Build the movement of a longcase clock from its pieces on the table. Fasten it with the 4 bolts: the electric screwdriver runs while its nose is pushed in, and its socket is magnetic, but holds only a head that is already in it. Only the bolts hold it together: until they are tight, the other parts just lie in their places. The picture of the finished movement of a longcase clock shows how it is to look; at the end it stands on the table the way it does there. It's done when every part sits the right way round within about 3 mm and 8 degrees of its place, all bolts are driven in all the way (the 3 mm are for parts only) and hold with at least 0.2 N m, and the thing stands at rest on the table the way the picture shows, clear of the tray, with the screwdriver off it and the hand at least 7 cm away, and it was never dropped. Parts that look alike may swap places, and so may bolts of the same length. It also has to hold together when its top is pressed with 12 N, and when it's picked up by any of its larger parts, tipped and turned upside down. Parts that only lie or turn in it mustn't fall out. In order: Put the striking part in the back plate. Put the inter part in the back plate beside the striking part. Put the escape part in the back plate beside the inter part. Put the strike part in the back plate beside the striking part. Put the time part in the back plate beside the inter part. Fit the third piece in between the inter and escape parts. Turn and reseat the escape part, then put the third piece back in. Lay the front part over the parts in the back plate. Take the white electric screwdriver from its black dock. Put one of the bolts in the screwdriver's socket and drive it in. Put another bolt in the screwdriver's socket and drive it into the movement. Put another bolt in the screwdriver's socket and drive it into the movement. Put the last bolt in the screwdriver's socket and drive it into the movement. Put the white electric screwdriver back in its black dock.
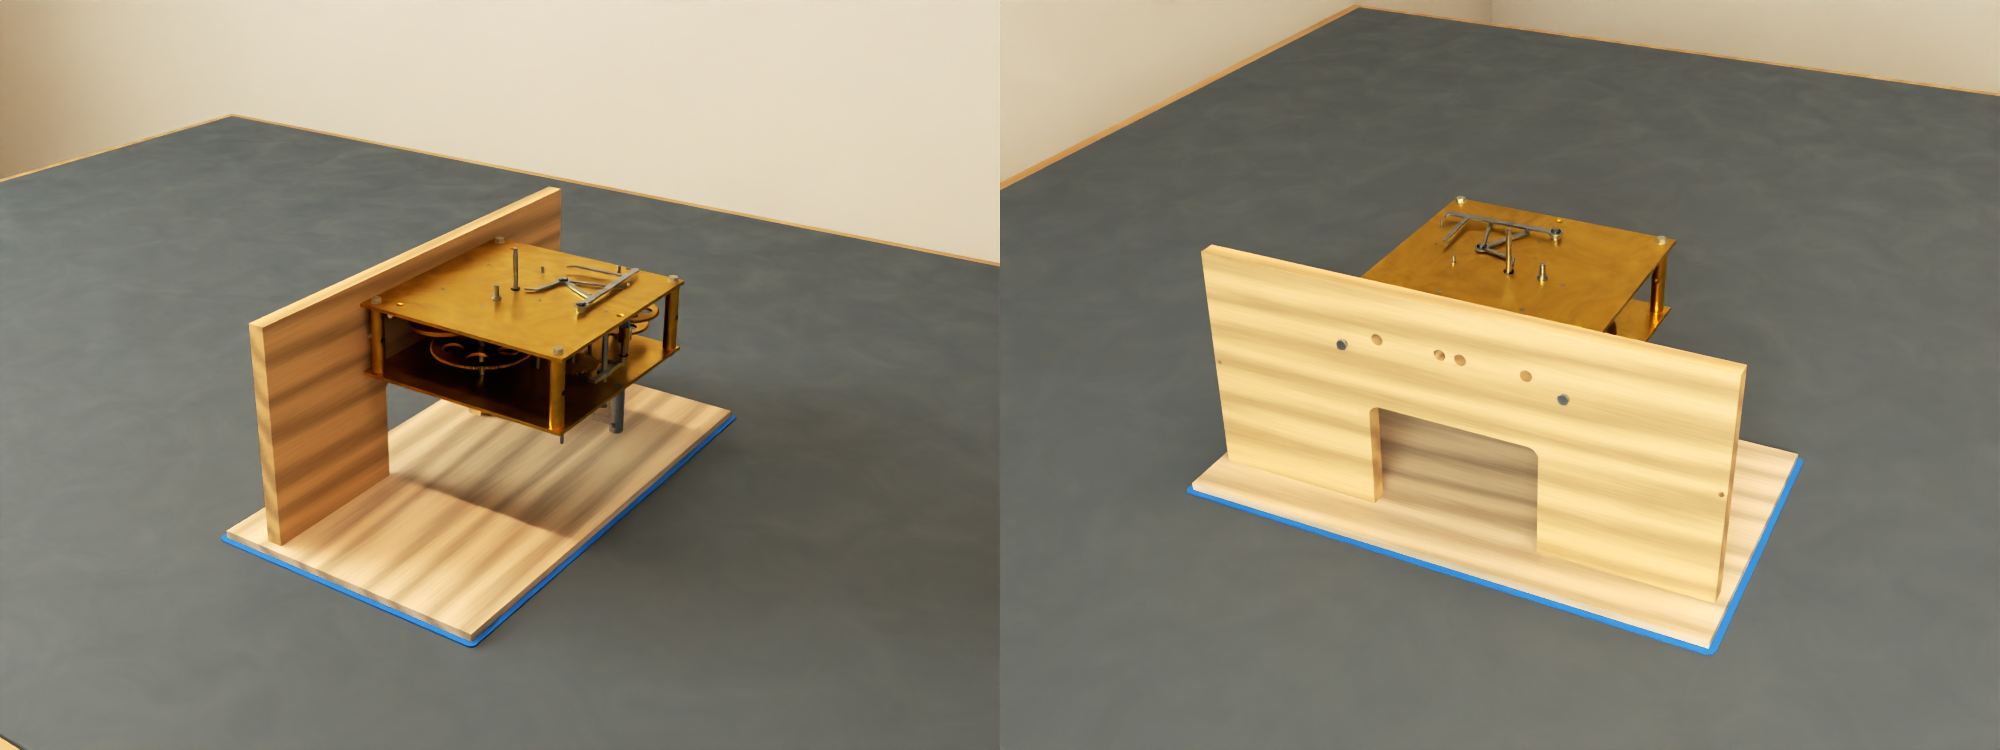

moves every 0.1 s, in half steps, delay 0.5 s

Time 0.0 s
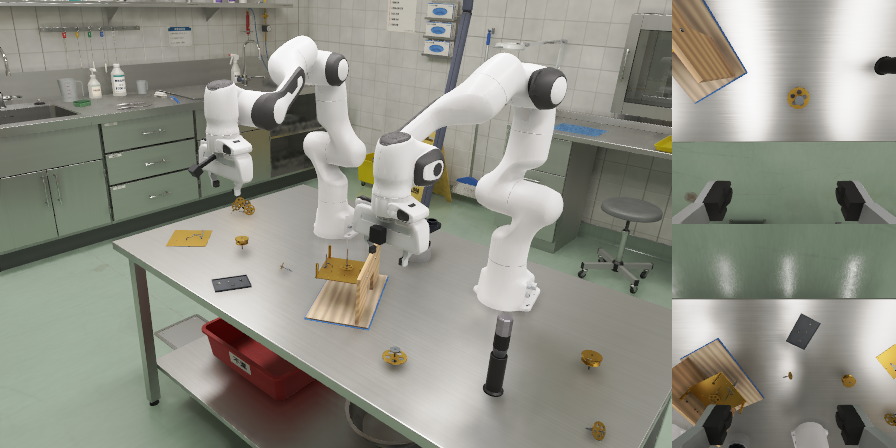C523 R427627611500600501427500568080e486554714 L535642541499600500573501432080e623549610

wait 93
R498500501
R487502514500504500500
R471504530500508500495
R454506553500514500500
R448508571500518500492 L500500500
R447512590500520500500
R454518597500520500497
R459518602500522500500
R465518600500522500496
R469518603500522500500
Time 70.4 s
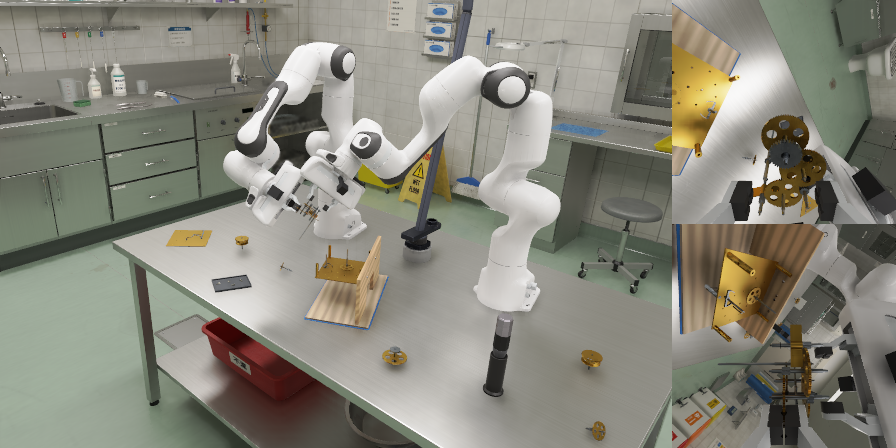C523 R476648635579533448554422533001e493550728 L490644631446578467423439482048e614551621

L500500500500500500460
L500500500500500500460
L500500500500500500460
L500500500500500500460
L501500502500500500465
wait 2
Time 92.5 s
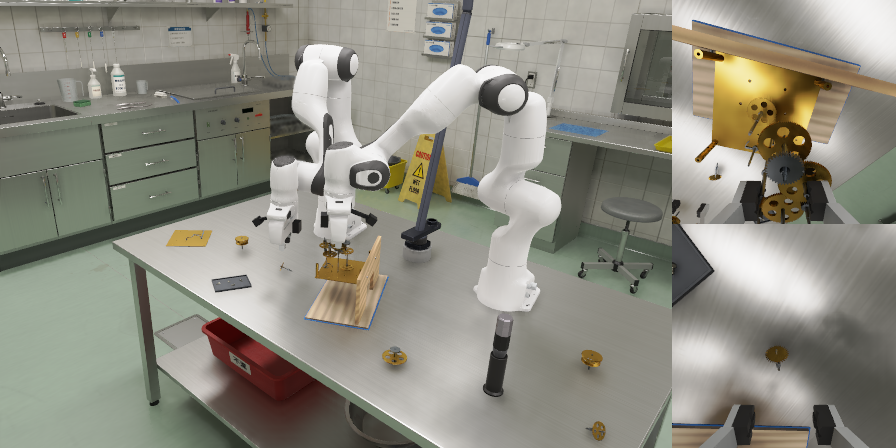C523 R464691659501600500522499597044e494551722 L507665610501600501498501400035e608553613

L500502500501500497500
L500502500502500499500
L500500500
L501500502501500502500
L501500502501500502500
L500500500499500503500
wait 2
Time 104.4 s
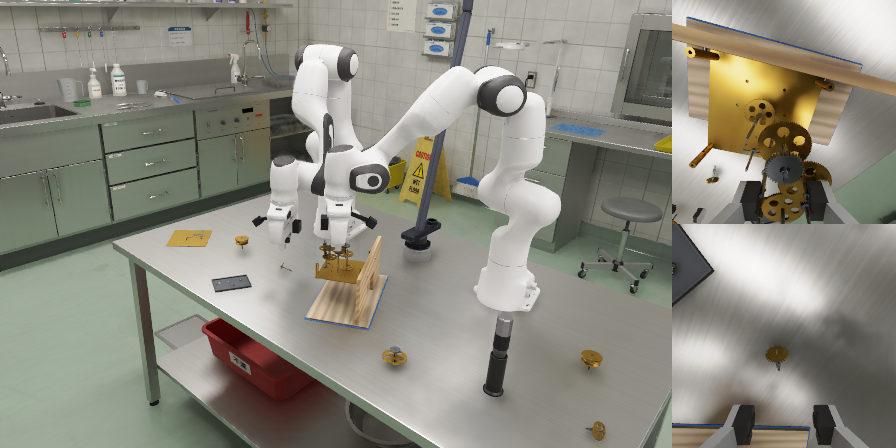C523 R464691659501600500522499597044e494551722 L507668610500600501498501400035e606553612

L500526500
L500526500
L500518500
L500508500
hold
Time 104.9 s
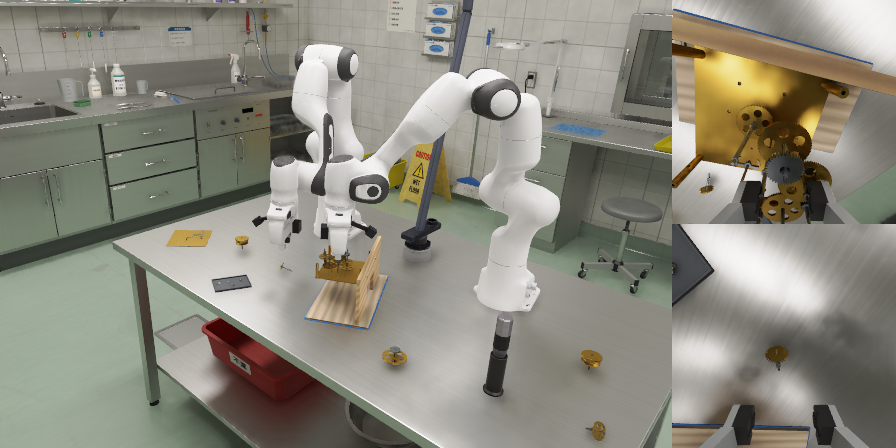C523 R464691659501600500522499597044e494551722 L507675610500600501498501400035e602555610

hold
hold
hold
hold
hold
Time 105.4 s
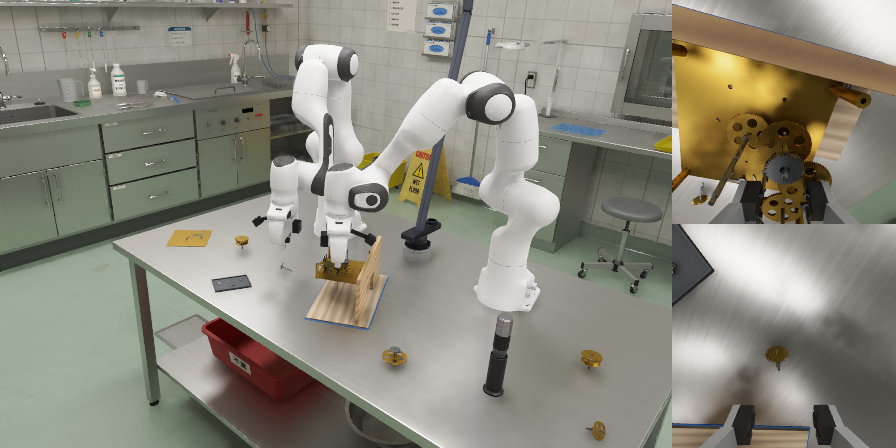C523 R464691659501600500522499597044e494551722 L507681610500600502498502400035e599557608

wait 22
L500500500
hold
hold
hold
hold
hold
hold
hold
hold
hold
hold
hold
L500500500
L500502500
L500504500
L500504500
hold
L500502500
hold
L500502500
L500502500498500501500
hold
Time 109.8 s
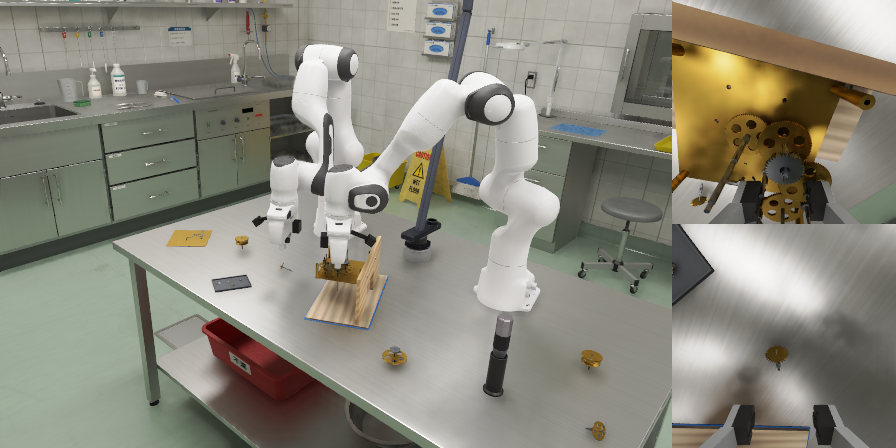C523 R464691659501600500522499597044e494551722 L507681610500600502498502400035e598557608

L500502500498498501500
L500500500499500498500
L500500500501502497500
hold
L500502500503500501500
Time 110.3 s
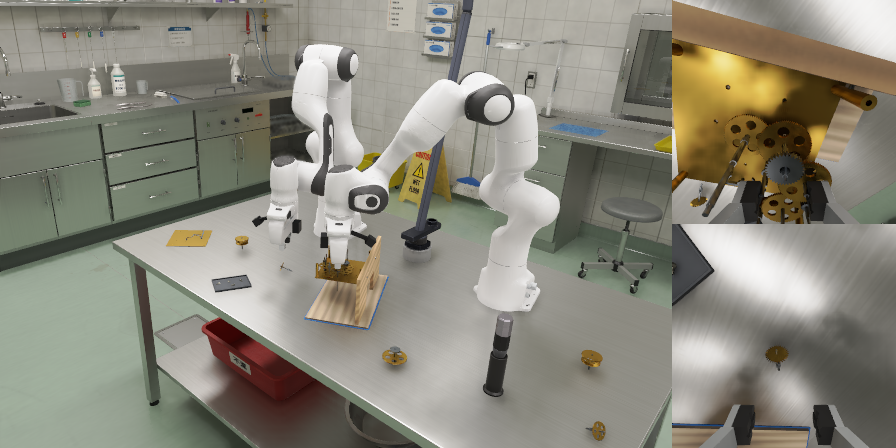C523 R464691659501600500522499597044e494551722 L507682610500600501498501400035e598557608

hold
L501500502502498503500
hold
L500500500499500503500
L498500501496502500500
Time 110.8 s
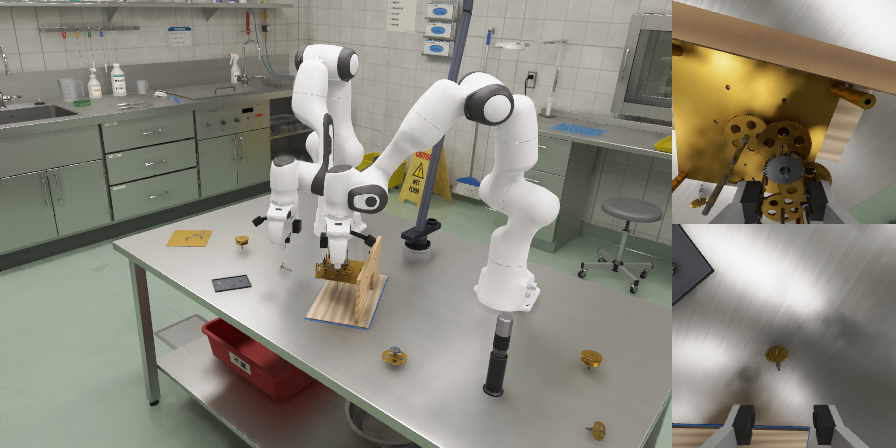C523 R464691659501600500522499597044e494551722 L507682610500600502497502400035e598558608

hold
L500500500498500497500
L500502500500498496500
hold
L500502500503500501500
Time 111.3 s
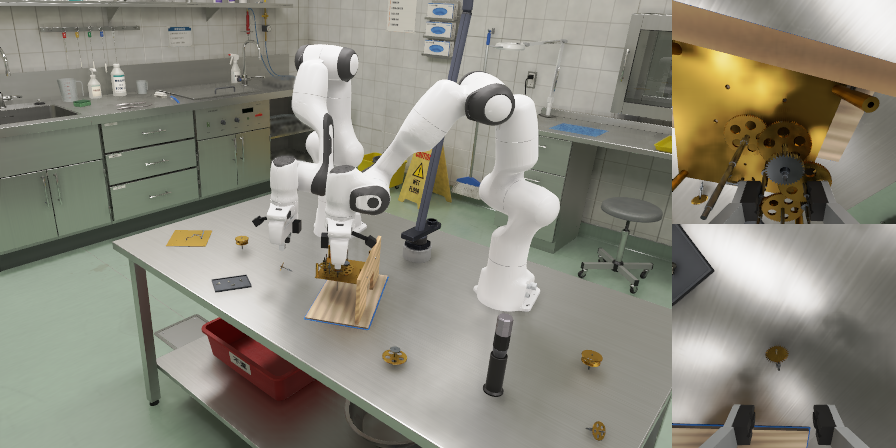C523 R464691659501600500522499597044e494551722 L507682610498600502498502400035e598557608

hold
hold
hold
hold
hold
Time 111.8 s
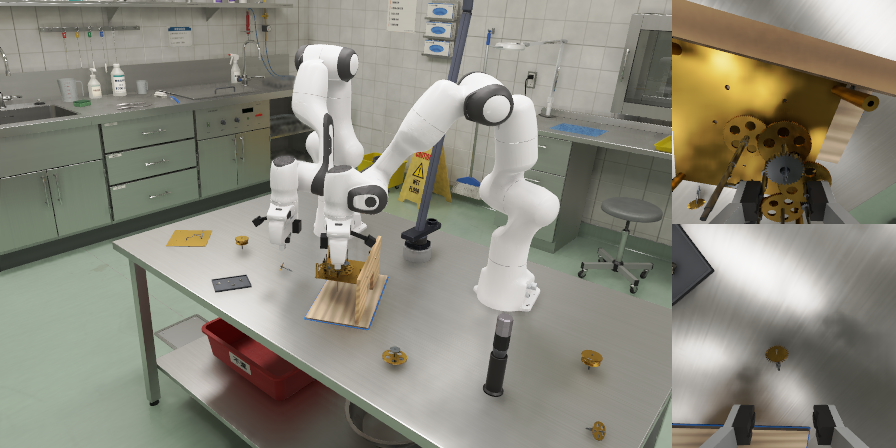C523 R464691659501600500522499597044e494551722 L507682610500600501498501400035e598558608

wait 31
L500500500501500502515
L500500500501500502507
L500500500500500500500
hold
hold
hold
hold
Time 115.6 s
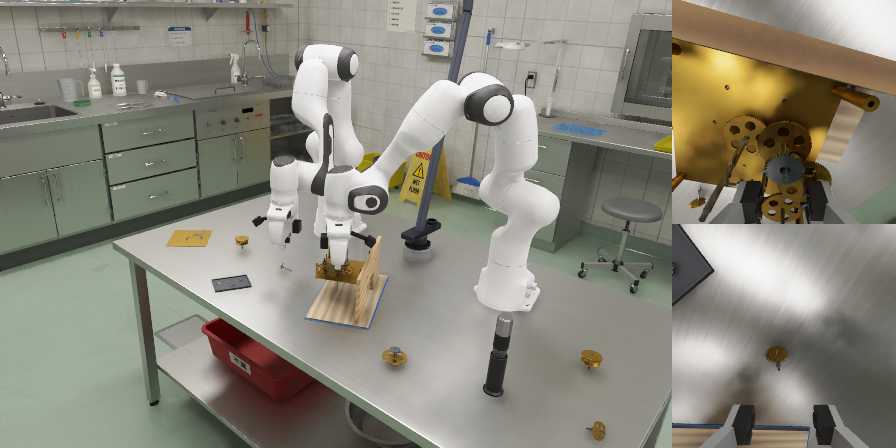C523 R464691659501600500522499597044e494551722 L507682610500600502498502400035e598558608

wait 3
L501494502
L501486502
L500472500
L499462498
L499458498
L500464500
L500476500
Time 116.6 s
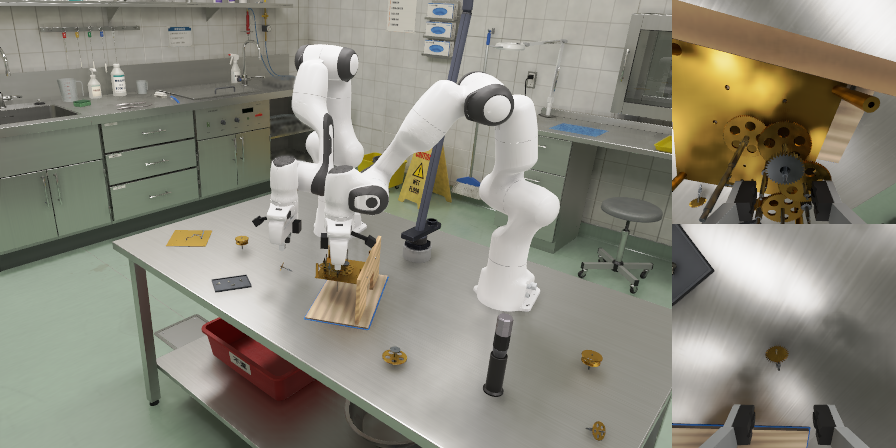C523 R464691659501600500522499597044e494551722 L507682610500600502498502400042e598557608

hold
hold
hold
hold
hold
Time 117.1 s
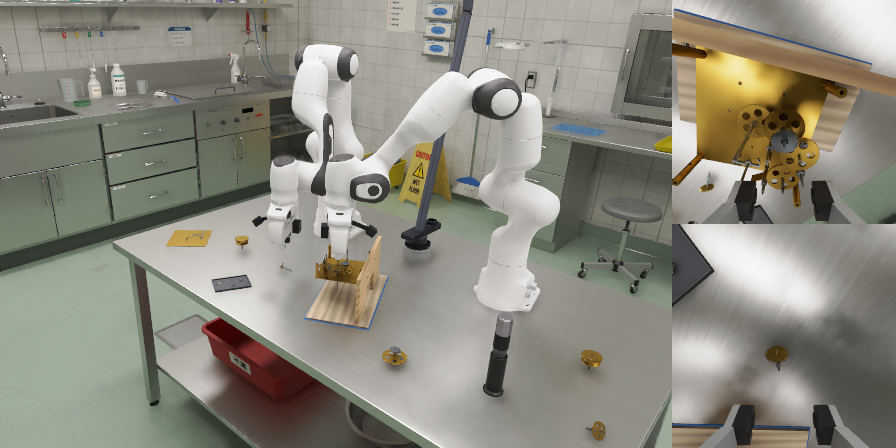C523 R464691659501600500522499597044e494551722 L507673610500600502498502400042e604555611

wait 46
L502498499
L506492490500494500500
L511482475500486500496
L520472454500474500500
L529464438500466500493
L536466422500460500500
L540472413500456500497
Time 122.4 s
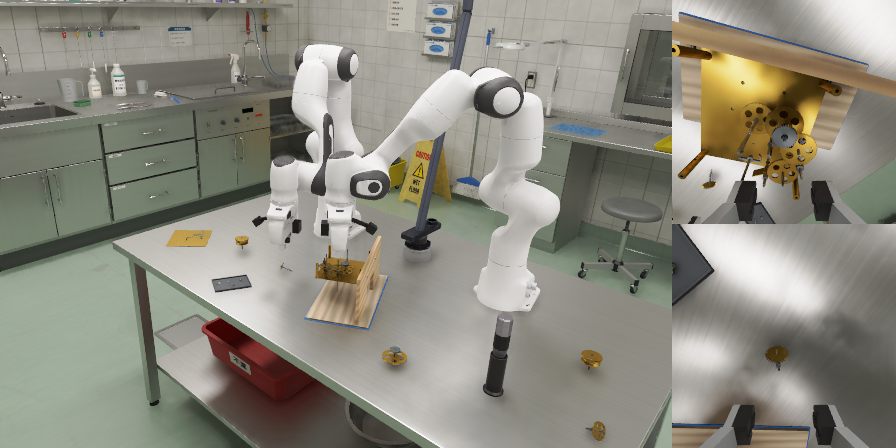C523 R464691659501600500522499597044e494551722 L507672610500600502498502400042e605554612

L542484407499454498500
L541490406499454498497
L544498406501454497500
L545502405500454500497
L547512409500454500500
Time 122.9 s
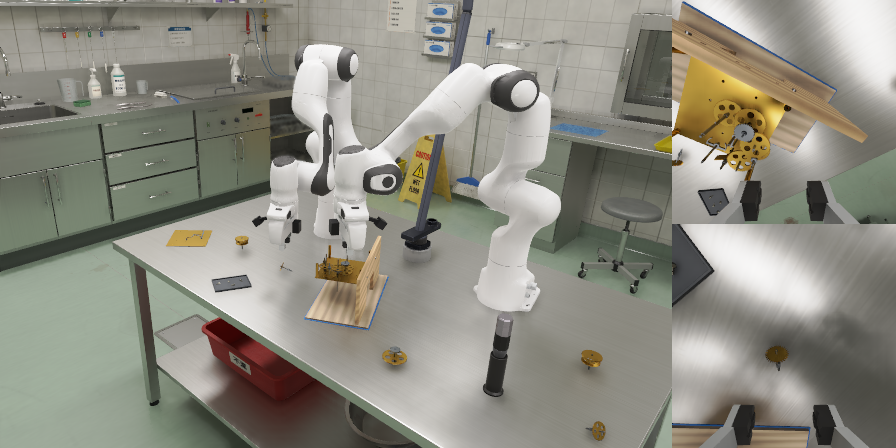C523 R464691659501600500522499597044e494551722 L514664595499600501527502404032e613551614

L547520412499456498500
L547530412499456498500
L545536413500454500500
L542546416500454500500
L536552422497454499500
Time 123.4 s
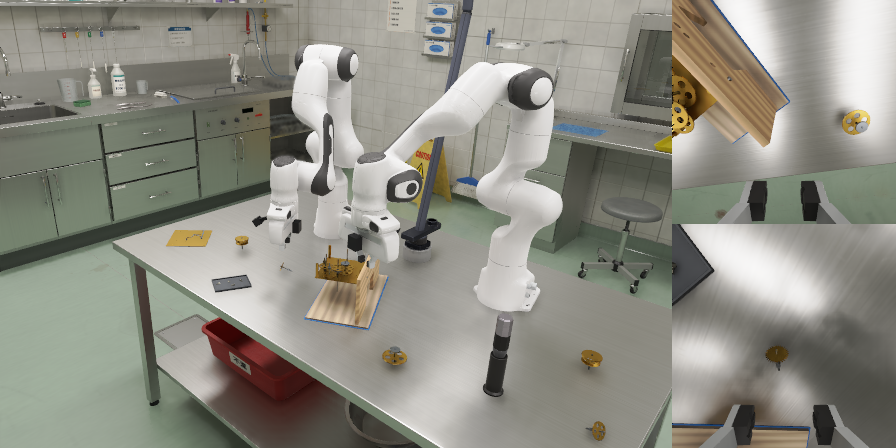C523 R464691659501600500522499597044e494551722 L526663570499600501565502424026e618550613

L531564432497456499500
L525572442498458501500
L519578460500466500500
L510578474500476500500
L507568487498488501500
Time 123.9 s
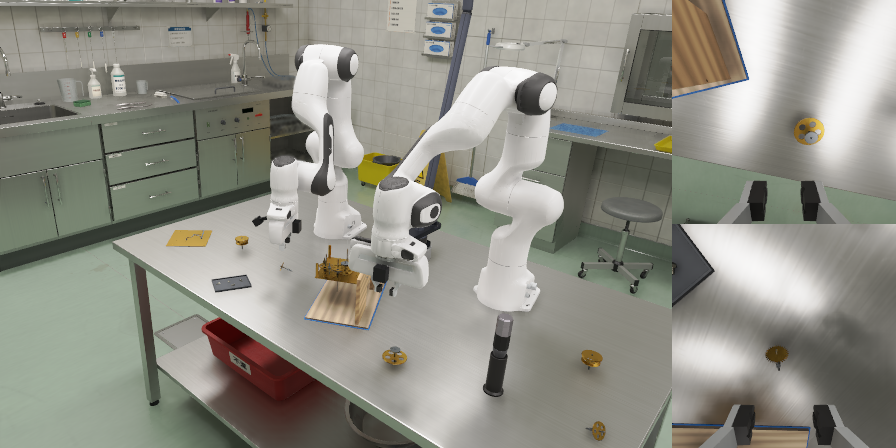C523 R464691659501600500522499597044e494551722 L537672548499600501590501457026e615552604

L503552498
L499528503
L499512503
hold
hold
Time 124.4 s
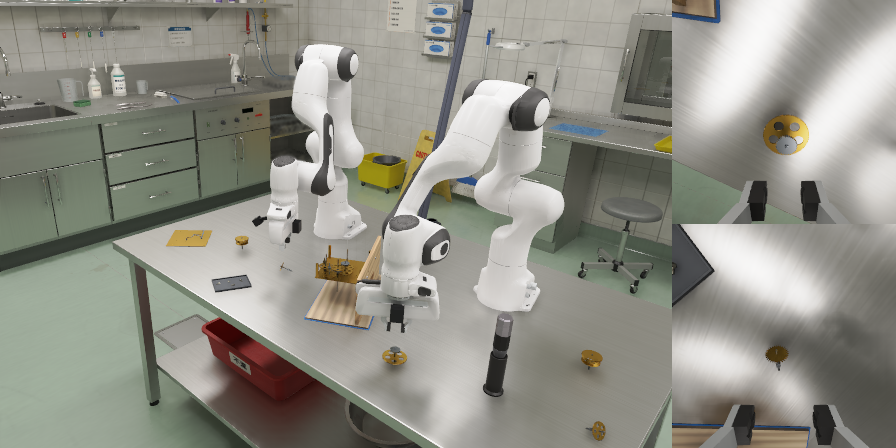C523 R464691659501600500522499597044e494551722 L543691536500600501599501488026e606558590

hold
hold
hold
hold
hold
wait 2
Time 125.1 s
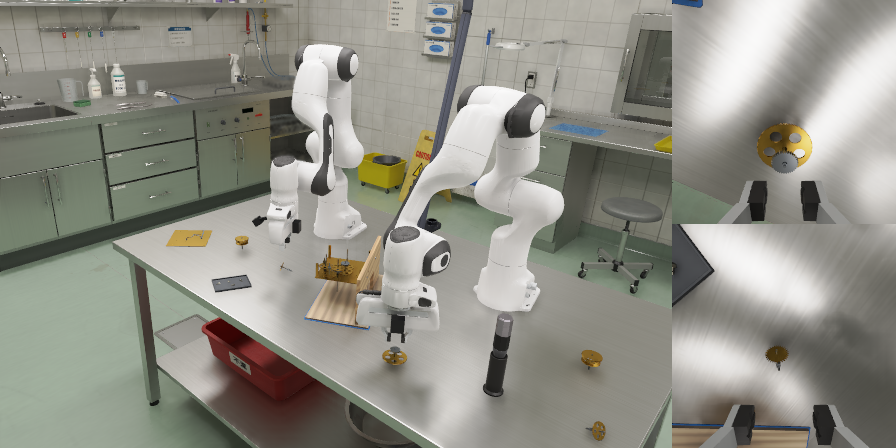C523 R464691659501600500522499597044e494551722 L543697536499600500599501487026e603562587

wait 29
L500504500500500500487
L500514500
L502526499502502499485
L502530499
L500524500500500500500
L501512502
hold
L500500500
hold
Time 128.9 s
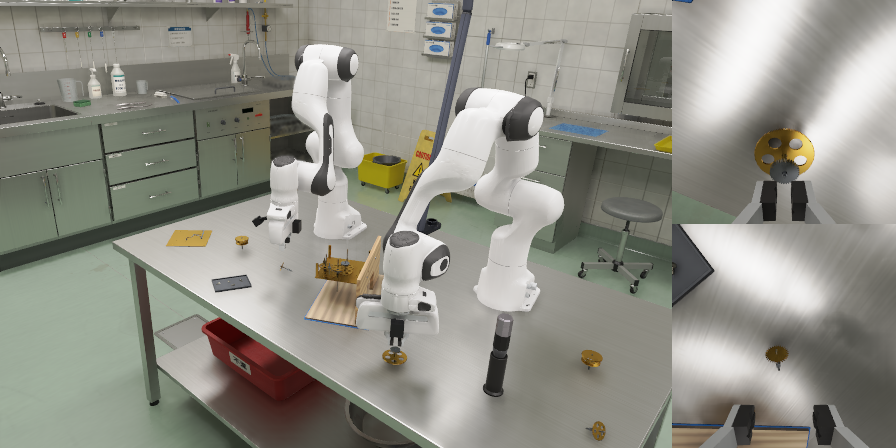C523 R464691659501600500522499597044e494551722 L543700536499600501599501487011e602563585

hold
hold
L500502500
hold
L500504500
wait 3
L501502502500500500489
hold
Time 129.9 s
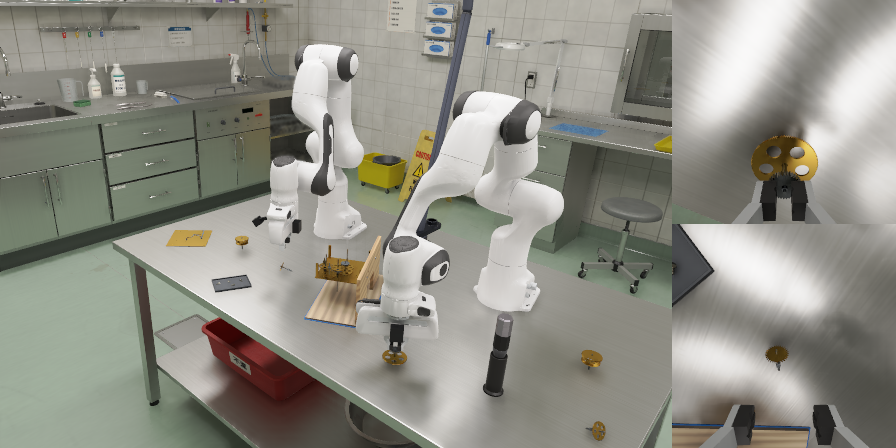C523 R464691659501600500522499597044e494551722 L543703536499600500599501487011e600565583

hold
hold
hold
hold
L502502499
hold
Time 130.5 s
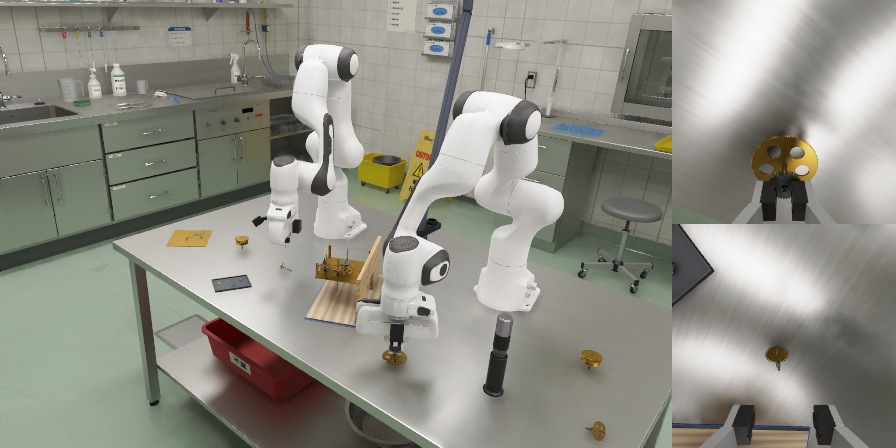C523 R464691659501600500522499597044e494551722 L543703536499600500599501487007e600565583

hold
hold
hold
hold
hold
hold
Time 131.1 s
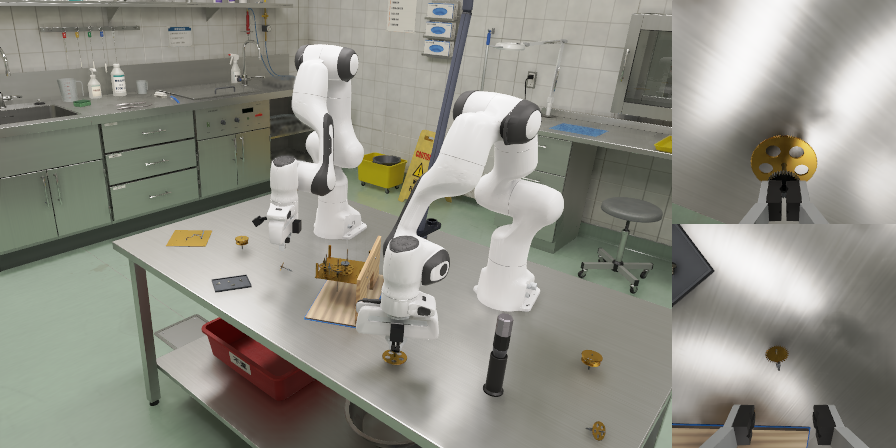C523 R464691659501600500522499597044e494551722 L543703536499600500599501487003e600565583

Le486500512
hold
hold
L500502500
hold
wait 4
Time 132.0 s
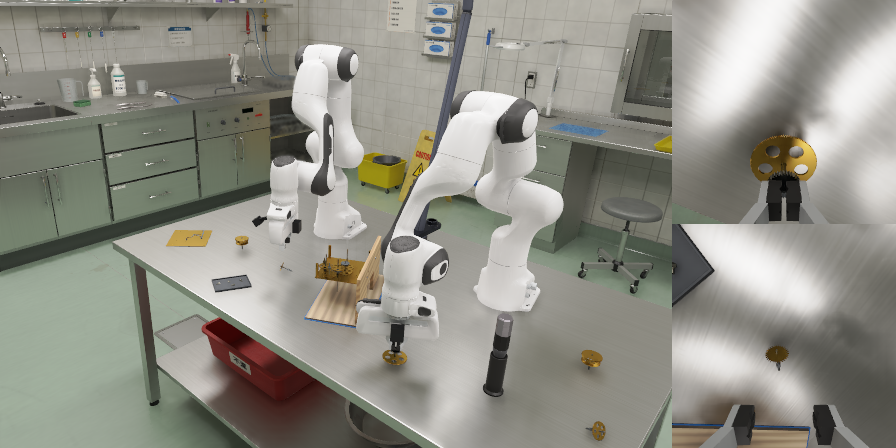C523 R464691659501600500522499597044e494551722 L543703536499600500599501487003e598565585

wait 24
L501490502
L499476503
L498454504
L497438511
L492426530500504500500
L486422552
L480424566500506500500
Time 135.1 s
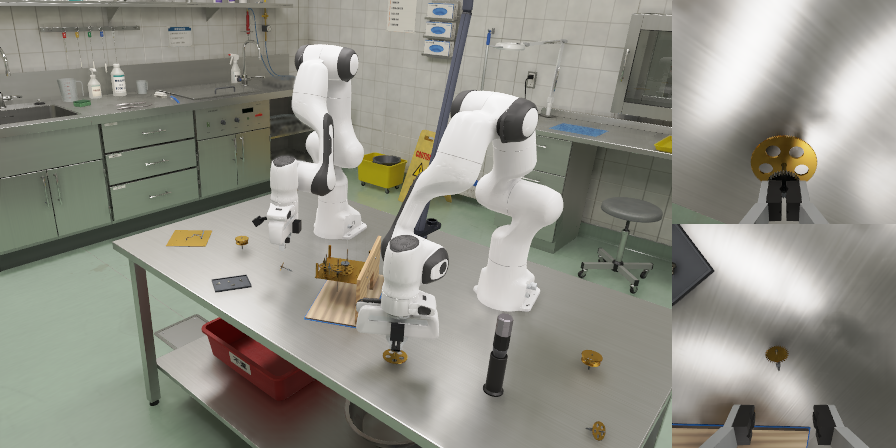C523 R464691659501600500522499597044e494551722 L544701536499600500599501487003e599564585

L481432575502508499500
L478442584501508497500
L474448588501506497500
L472454589502508499500
L474458588502508499500
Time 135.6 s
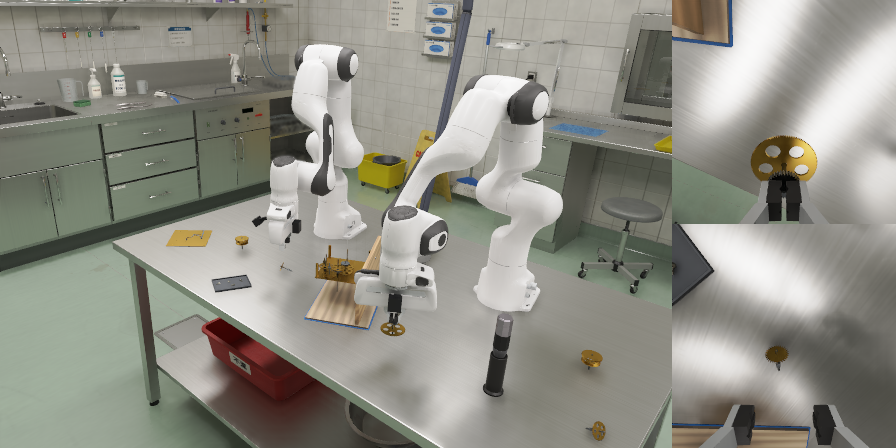C523 R464691659501600500522499597044e494551722 L541684544499600500599501485003e608556596

L472460589500506500500
L470460593500506500500
L471466595502508499500
L473470594502508499500
L473474594502508499500
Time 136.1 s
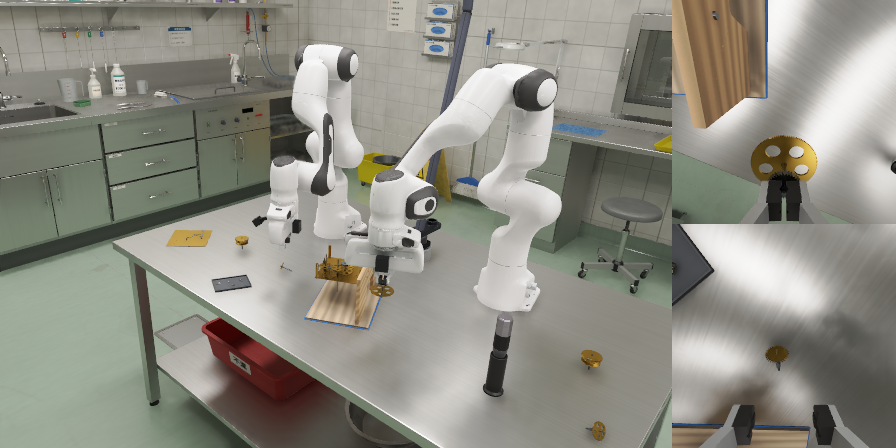C523 R464691659501600500522499597044e494551722 L535670566500600500598500478003e618550610

L472476596500506500500
L473480598500506500500
L471482599501508502500
L471490599503508501500
L472500596502508499500
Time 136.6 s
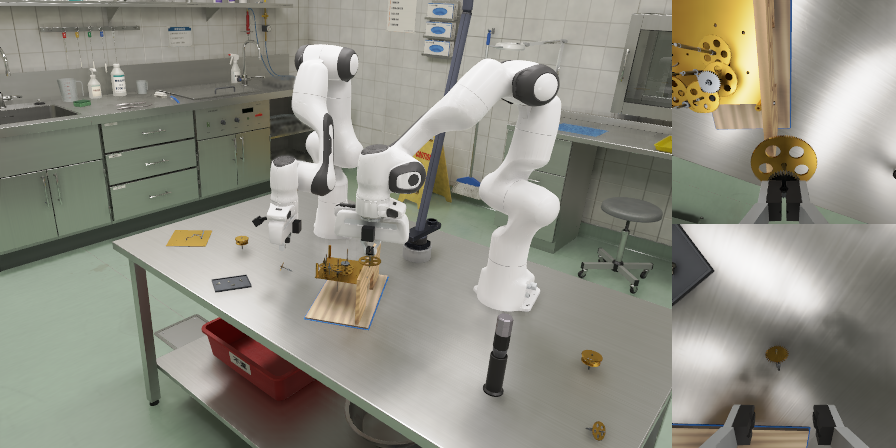C523 R464691659501600500522499597044e494551722 L528661590500600499596500473003e625549618

L474514584500506500500
L480526566501504502500
L488538539
L495540516
L500528500
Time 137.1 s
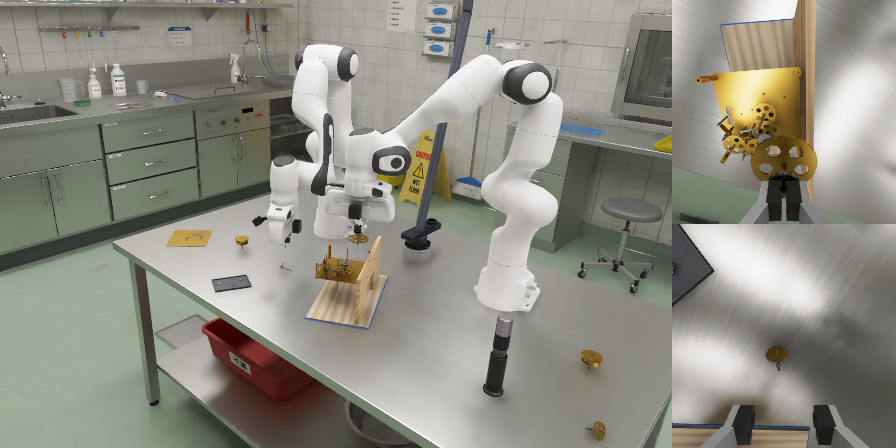C523 R464691659501600501522499597044e494551722 L520656616500600499594500467003e625549622

L501510497500502500500
hold
hold
L500500500
hold
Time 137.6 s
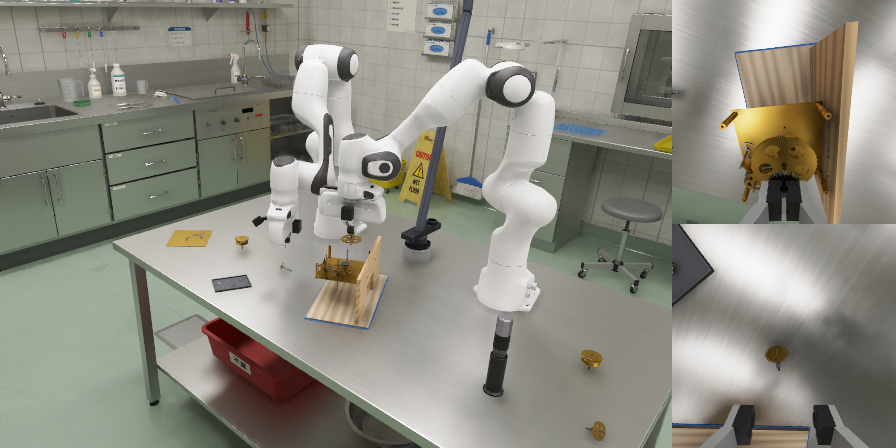C523 R464691659501600500522499597044e494551722 L517664628500600499594500465003e617550621

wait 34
L500502500
L502510499
L502520499501500502500
L501526497499500503500
L499530498
L498528501498500501500
L498526501498500501500
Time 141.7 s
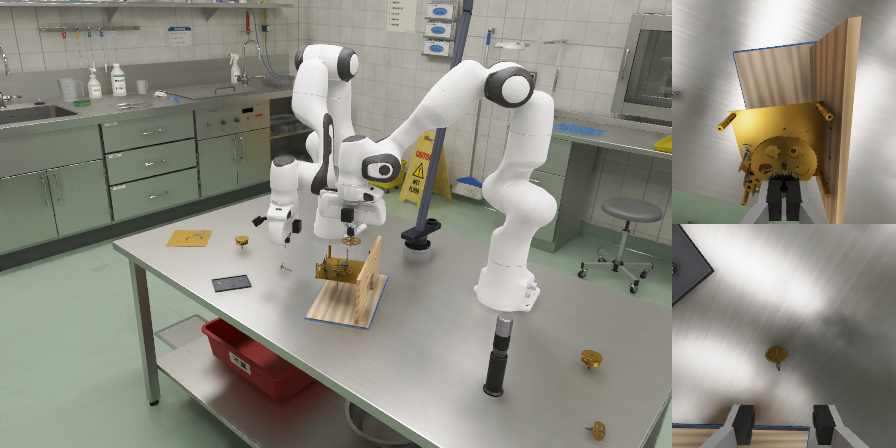C523 R464691659501600500522499597044e494551722 L517665628500600499593500464003e616550621

L500522500497500502500
L502520499
L502518499496500500500
L501518497496500500500
L499516498
